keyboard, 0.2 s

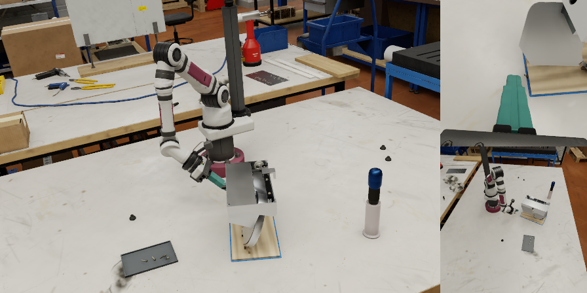R -42 761 1198, 73 68 -11, -15 0 -99, 0. Camera 818, -4 45 89, 99 10 0

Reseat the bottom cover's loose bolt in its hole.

> d6 f9 s3
